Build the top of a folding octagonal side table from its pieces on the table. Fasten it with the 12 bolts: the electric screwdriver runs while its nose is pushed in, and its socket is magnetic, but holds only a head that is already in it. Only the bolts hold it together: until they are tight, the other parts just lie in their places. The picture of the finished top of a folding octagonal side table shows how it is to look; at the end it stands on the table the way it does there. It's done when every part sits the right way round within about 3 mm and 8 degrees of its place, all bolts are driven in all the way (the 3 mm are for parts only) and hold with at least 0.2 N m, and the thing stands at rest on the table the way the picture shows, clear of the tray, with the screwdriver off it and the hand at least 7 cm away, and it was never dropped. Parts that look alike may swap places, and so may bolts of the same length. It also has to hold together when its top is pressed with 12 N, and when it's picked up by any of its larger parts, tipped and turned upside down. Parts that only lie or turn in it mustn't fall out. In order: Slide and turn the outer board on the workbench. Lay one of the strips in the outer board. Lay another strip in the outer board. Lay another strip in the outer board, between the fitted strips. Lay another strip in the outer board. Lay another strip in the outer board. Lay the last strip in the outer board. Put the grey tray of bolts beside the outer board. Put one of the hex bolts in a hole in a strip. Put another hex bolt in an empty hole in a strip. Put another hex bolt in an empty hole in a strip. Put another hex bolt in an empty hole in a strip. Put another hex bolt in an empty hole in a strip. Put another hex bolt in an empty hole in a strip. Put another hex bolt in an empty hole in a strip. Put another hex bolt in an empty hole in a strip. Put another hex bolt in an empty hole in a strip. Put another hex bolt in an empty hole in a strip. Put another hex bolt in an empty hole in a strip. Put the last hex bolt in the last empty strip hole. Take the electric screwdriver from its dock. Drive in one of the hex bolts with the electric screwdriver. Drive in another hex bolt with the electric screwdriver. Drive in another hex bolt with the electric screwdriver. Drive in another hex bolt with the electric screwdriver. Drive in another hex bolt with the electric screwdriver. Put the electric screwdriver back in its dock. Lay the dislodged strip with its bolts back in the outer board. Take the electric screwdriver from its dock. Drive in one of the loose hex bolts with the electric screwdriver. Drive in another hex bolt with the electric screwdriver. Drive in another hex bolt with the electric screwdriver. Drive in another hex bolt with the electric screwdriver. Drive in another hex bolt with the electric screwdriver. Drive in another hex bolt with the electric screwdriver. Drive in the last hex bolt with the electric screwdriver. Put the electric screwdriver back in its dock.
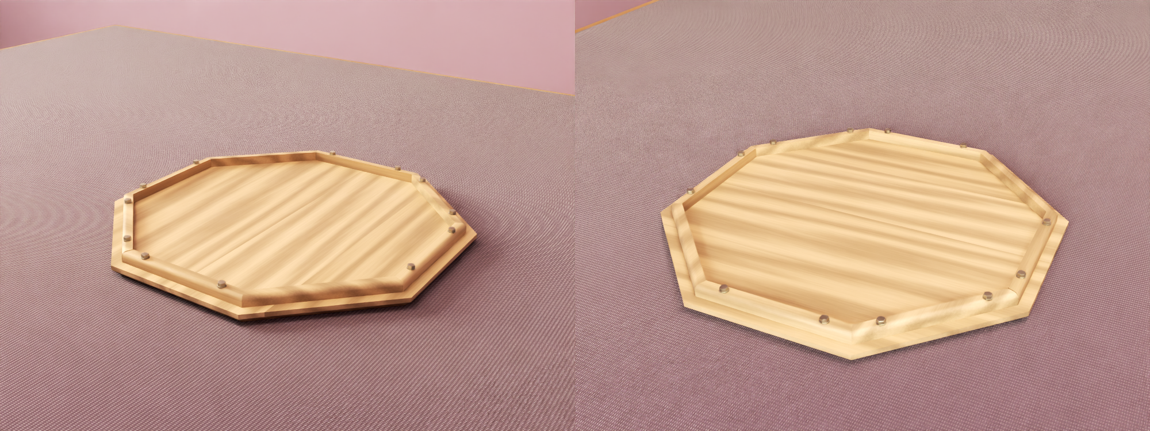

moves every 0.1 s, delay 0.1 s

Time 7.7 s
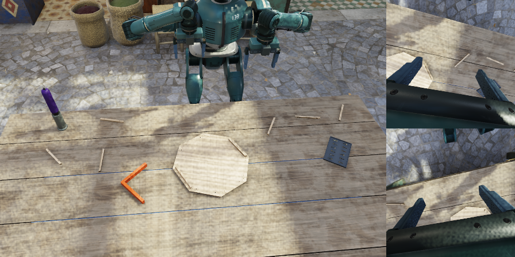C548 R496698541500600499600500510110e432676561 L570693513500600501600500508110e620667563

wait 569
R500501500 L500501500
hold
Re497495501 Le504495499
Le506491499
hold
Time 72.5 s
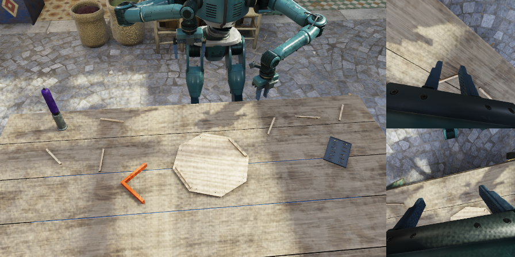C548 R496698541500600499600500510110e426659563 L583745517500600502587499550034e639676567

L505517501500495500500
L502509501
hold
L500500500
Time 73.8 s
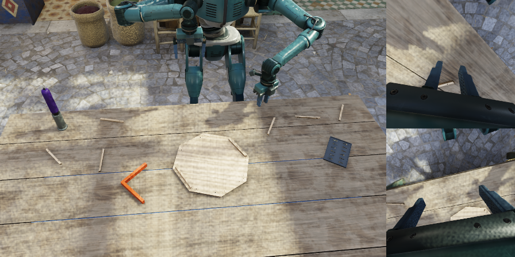C548 R495698539499600499600501510110e425659561 L584751516500600501584499555034e638677565

B530478500
B538473501
B543469501
B548466501
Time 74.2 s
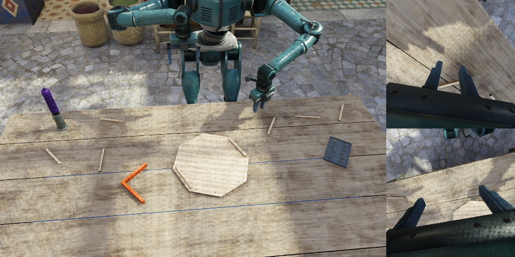C548 R488698526500600499600501510110e416659545 L576751503500600501584499555034e629677550

B550464500
B550464501
B549465501
B546467501
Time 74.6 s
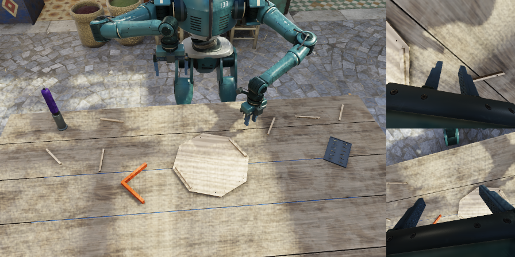C548 R473698500500600499599500510110e403659522 L562751478500600501583499555034e616677528

B541470500
L500500500 B535475500
B528480500
B520486501
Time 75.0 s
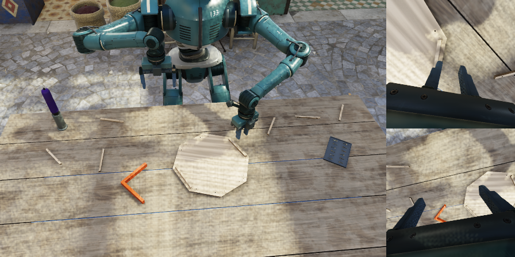C548 R464699485500600499599500510110e393659506 L553751463500600502583499555034e606677511

B511492500
hold
hold
hold
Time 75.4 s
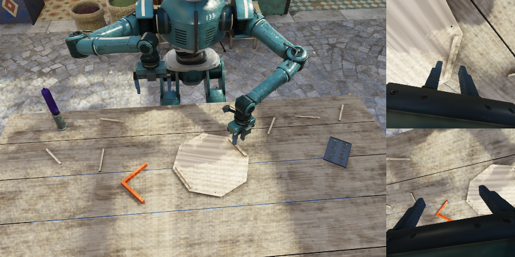C548 R462698481500600499599500510110e392659503 L550751459500600501583499555034e604677509

hold
hold
hold
hold
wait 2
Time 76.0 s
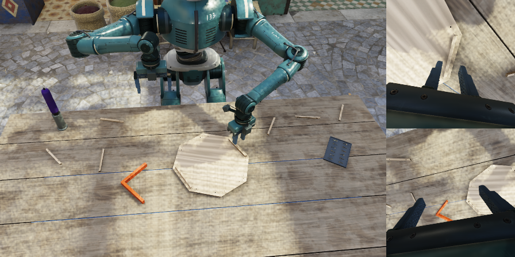C548 R462698481500600499599500510110e392659503 L550751459500600501583499555034e604677509

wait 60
L500500500500500500490
L500502500
L500506499
L500512499
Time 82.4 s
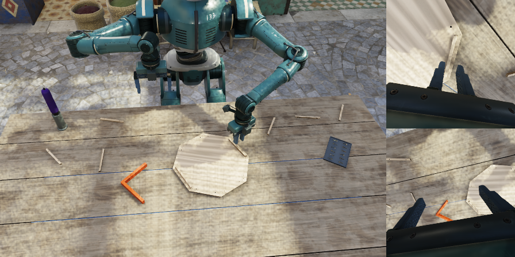C548 R462698481500600499599500510110e392659503 L550753459500600501583499555024e604678509

L500517498500501500500
L500518499
L500516499
L500513499
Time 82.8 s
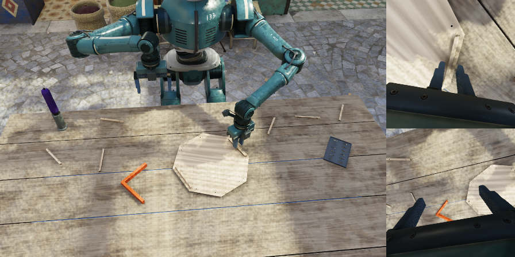C548 R462698481500600499599500510110e392659503 L550760458500600501584499555024e603681508

L500510500
L500506500
L500503500
hold
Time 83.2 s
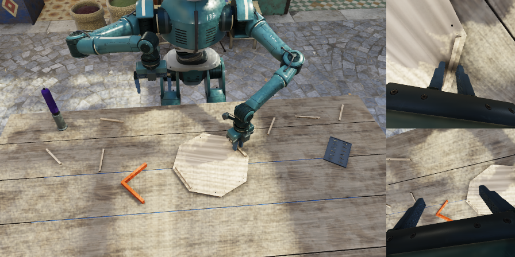C548 R462698481500600499599500510110e392659503 L550762458500600501584499555024e602683508

L500500500500500500476
hold
hold
hold
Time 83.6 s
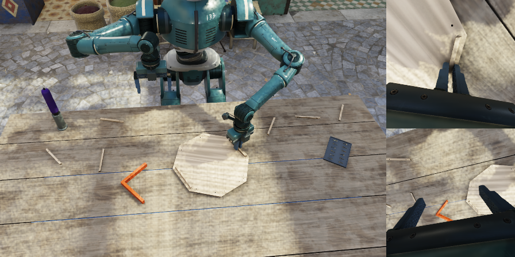C548 R462698481500600499599500510110e392659503 L550762458500600501584499555009e602683508

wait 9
L500500501
L497500503500498500500
L493500508500496500500
L486501515500493500500
L480501522500490501500
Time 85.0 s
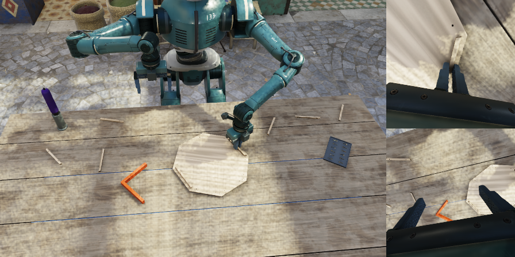C548 R462698481500600499599500510110e392659503 L549762460501600501581499558009e602683508

L474501527500487501500
L471500529501486501500
L468501530501486501500
L468501529500486501500
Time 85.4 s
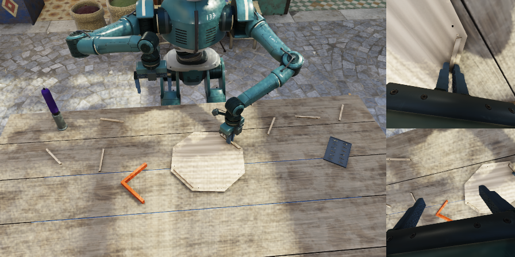C548 R462698481500600499599500510110e392659503 L539762470501600501568498573009e600685507

L468500529500486502500
L468500529501486502500
L467499528501486501500
L467498526501486501500
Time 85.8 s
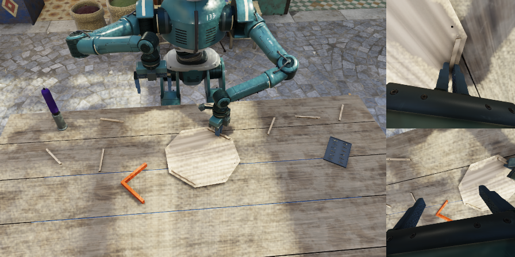C548 R462698481500600499599500510110e392659503 L526762483501600501548499587009e594689505

L467498524500486501500
L466499522500486501500
L467500521500486501500
L468500521500487501500
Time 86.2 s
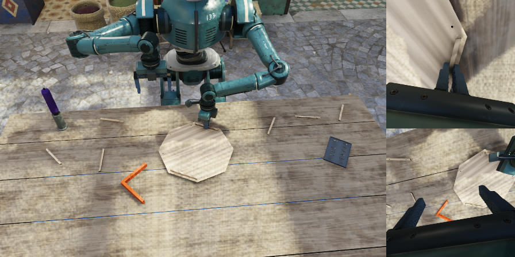C548 R462698481500600499599500510110e392659503 L513762491500600501531499595009e584693502

L468500522500487501500
L466499522500486501500
L464499520501486501500
L465499517500487501500
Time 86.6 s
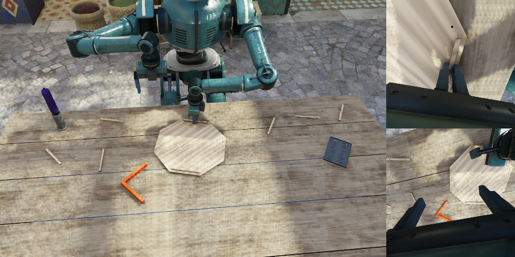C548 R462698481500600499599500510110e392659503 L498762501500600501507499600009e572699501

L467499516500489501500
L470499516500490500500
L477499513500492500500
L486499508500495500500
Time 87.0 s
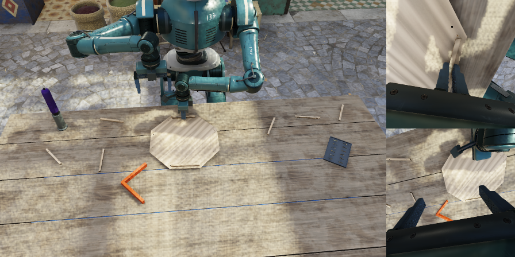C548 R462698481500600499599501510110e392659503 L487762507500600502492498600009e560702502

L494499504
hold
hold
hold
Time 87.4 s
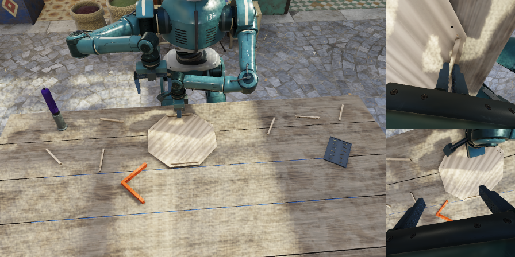C548 R462698481500600499599500510110e392659503 L484762509500600502490498599009e558703502

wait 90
L500499500500500500515
hold
hold
hold
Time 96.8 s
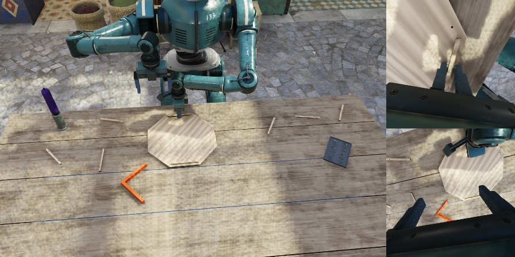C548 R462698481500600499599500510110e392659503 L484762509500600502489498599024e558703502

hold
L500496500
L501490500
L505482500500498500500
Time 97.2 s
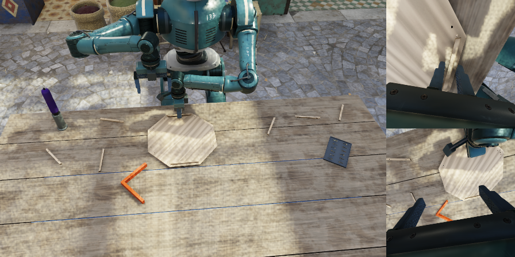C548 R462698481500600499599500510110e392659503 L484760509500600502490498599024e558702501

L511478499500494500500
L525482499500487500500
L540490499501481500510
L549495498502477499500
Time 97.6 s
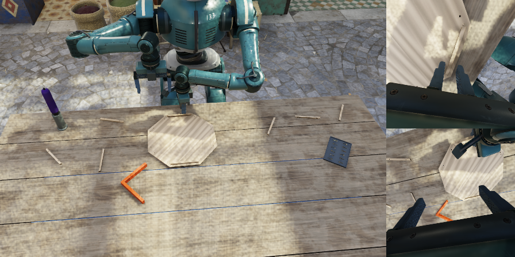C548 R462698481500600499599500510110e392659503 L494753508499600502473498596024e569700501

L551496497502475499500
L551496497501474499500
L550495497501474499500
L550495496502474499500
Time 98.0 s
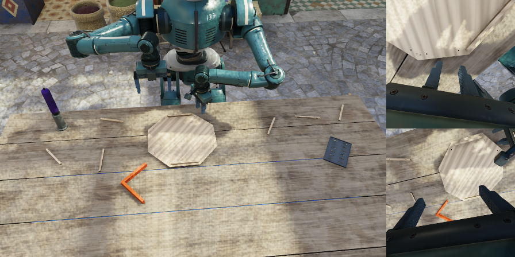C548 R462698481500600499599500510110e392659503 L518751507499600503436497577034e590699508

L549496494502474499500
L550497494501475498500
L551498494501475498500
L551498494501474498500
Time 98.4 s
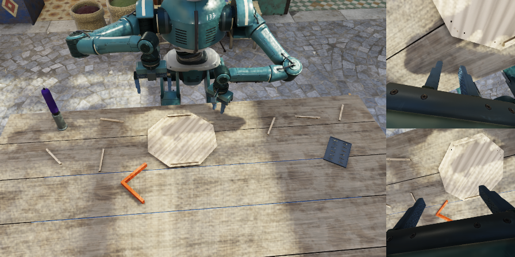C548 R462698481500600499599500510110e392659503 L539749505499600505412497548034e609696520

L550497494501473498500
L549496494501473498500
L549496494501473498500
L551496493501473498500
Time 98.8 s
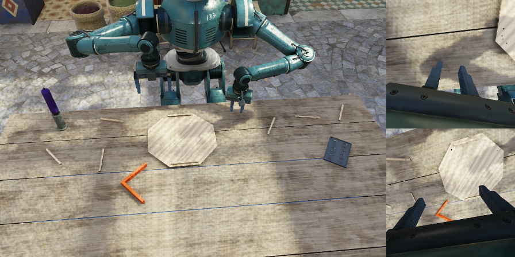C548 R462698481500600499599500510110e392659503 L560748503499600506401499510034e623689534

L551496492500473498500
L550497492500473498500
L549498492500473498500
L549499492501472498500
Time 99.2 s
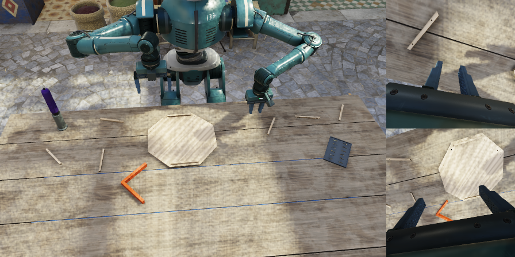C548 R462698481500600499599500510110e392659503 L580746500499600506404501471034e631682548

L549498493500471498500
L550498495500471498500
L551498496500471498500
L551498496500471497500
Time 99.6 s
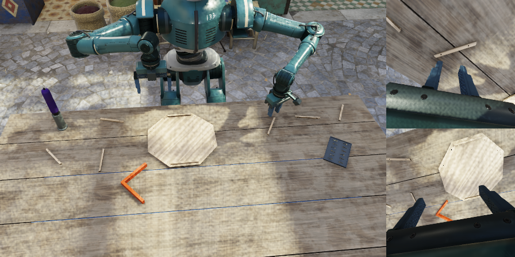C548 R462698481500600499599500510110e392659503 L601746498499600506425503434034e634676558

L550498496500470497500
L550498498500470498500
L550498500499469498500
L550498501499469497500
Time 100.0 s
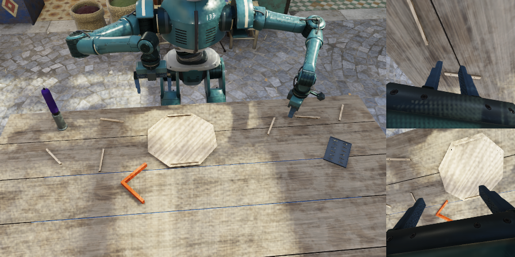C548 R462698481500600499599500510110e392659503 L619745497500600505456505410034e635673564

L550499503499469497500
L550499504499468498500
L550499505499467498500
L549499507499468498500
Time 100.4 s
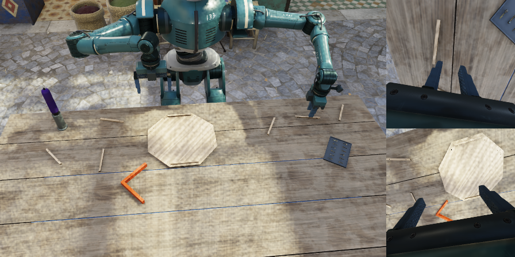C548 R462698481500600499599500510110e392659503 L640744498500600504502504400034e636671567

L548500510499468498500
L548501513499467498500
L548502515498467498500
L547503518498468499500
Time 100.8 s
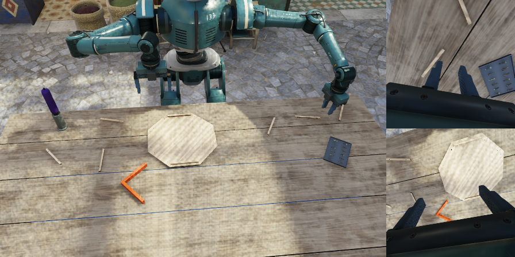C548 R462698481500600499599500510110e392659503 L662745503501600502553502415034e636670569

L546503521498468499500
L544504523499469499500
L541506524499471499500
L532510520498476499500
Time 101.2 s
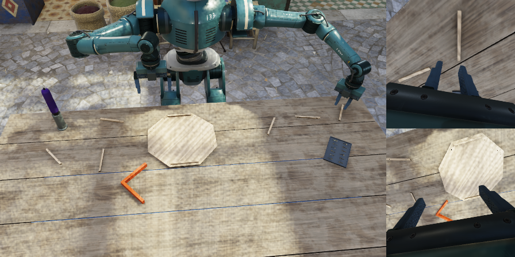C548 R462698481500600499599500510110e392659503 L681747512500600501584500445034e636670568

L523513516499483499500
L512515509500491499500
L504516503
L500512500500500500500
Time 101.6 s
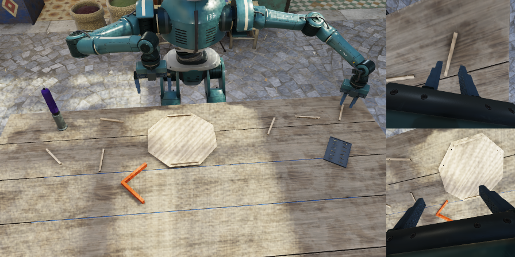C548 R462698481500600499599500510110e392659503 L685753516501600500590499456034e636673567

L500506500
L500502500
L500501500
hold
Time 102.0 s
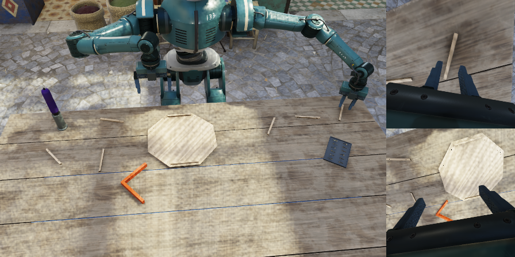C548 R462698481500600499599500510110e392659503 L685754516501600500590499456034e635674566

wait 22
L500500500500500500490
L499502498
L497504494
L494508489
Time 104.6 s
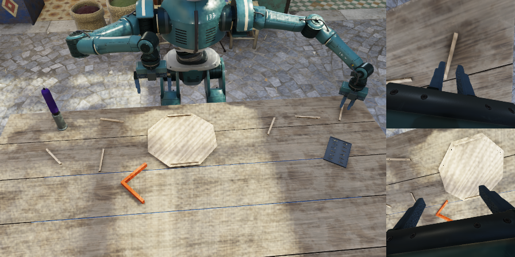C548 R462698481500600499599500510110e392659503 L684755514501600500590499455024e635674565

L491513484500500499500
L491516484
L493518487
L496516493
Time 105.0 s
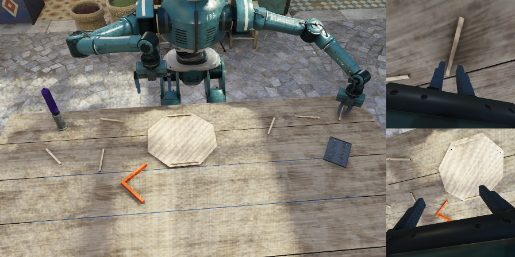C548 R462698481500600499599500510110e392659503 L681761508502600500590499456024e634679561

L498513497
L499508499
hold
hold
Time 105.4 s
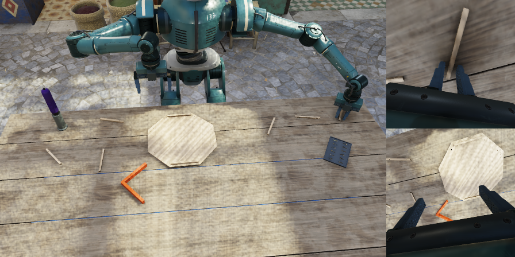C548 R462698481500600499599500510110e392659503 L680765508502600500590499456024e634681559

L500500500499500500476
hold
hold
hold
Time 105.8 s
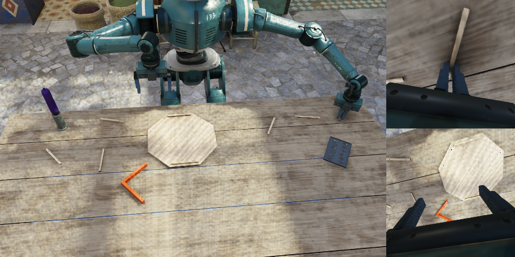C548 R462698481500600499599500510110e392659503 L680765508502600499590498455009e634680560

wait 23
R500500500500501500460 L500498500
R502501499500504499460 L500493500
R504503498501509498460 L499487499500501500500
R508505497502516496460 L494479498500502501500
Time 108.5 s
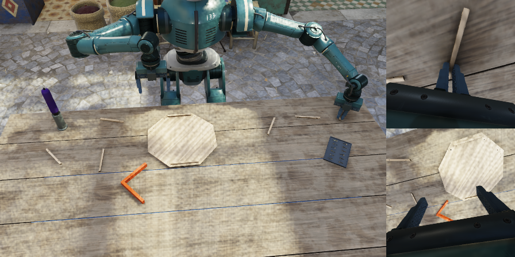C548 R462699481500600499600500506091e392659503 L680763508502600499590498455009e634679561

R511507496503523494460 L486476495500506502500
R514508495504530493460 L473480490499511504500
R516508493504535492461 L460486484499516505500
R516508492505536492500 L452491482498519506500
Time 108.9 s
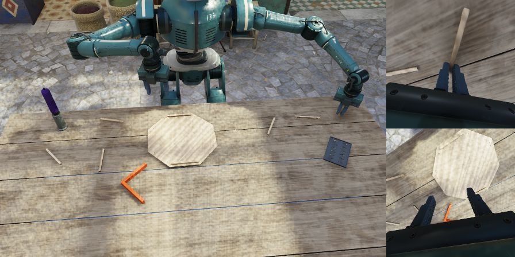C548 R468702479509600502595492470055e392662502 L672755505498600498584501445009e635674565

R516508492506536492500 L450492482498520507500
R516509492507536492500e500503500 L449493483497521508500
R516509493509536492500 L449493482497521507500
R515508493510536492500 L450493485496521507500
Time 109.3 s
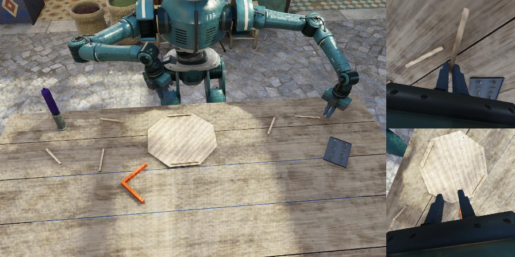C548 R475705475522597503566488426030e393664502 L651751497488599497564505423009e636673566

R515508493511536492500 L449494487495521507500
R515509493512535492500 L448494489495521507500
R515509493514535492500 L447494489495521507500
R516508493515534493500 L448493489494521506500
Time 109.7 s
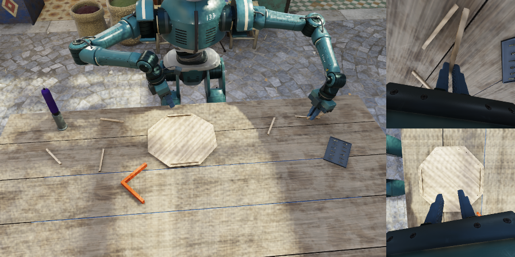C548 R482709472537593505513500401030e393667501 L627748492477597495533504406009e636673566

R517508493516534493500 L448493489493521506500
R517508492517533493500 L448493489493521506500
R516508492518533493500e502505498 L449492490493521507500
R516508492519532493500 L449492490492521507500e498505488
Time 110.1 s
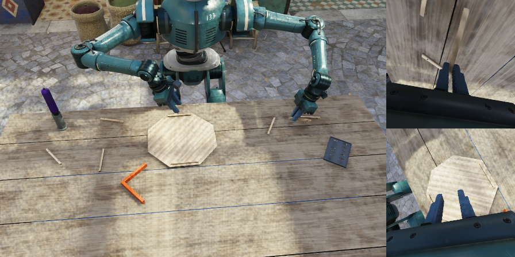C548 R489712468549587506467526409030e394670500 L605745487467594494503495400009e635676562

R516508493520531493500 L448492492491520506500
R515508492521531493500 L448490492490520506500
R515510493522530493500 L447492494491520506500
R516507493523529493500 L447490494490520506500
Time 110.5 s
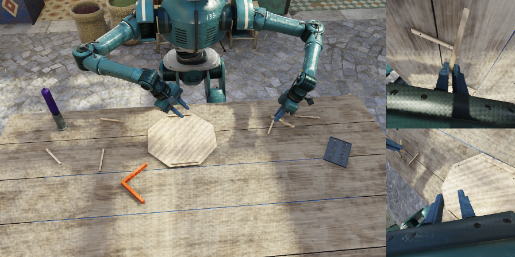C548 R495715465559580507439550438030e396673499 L586742485458591493478483404009e634679557

R516508494523528494500 L448490495489520506500
R516510494521525494500 L448491495488520506500
R516511494517520495500 L448491494488520505500
R515512496510512497500 L448491493488519505500
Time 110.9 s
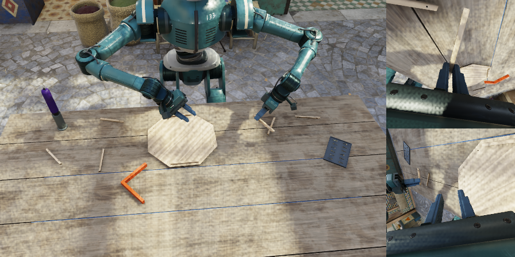C548 R501719462569572507430569483030e399677498 L564738483449586493454466418009e631685549

R513511500504505499500 L448490493487519505500
R508508501 L448490494487519506500
R504504501 L448490493486519506500
L449492491486518505500
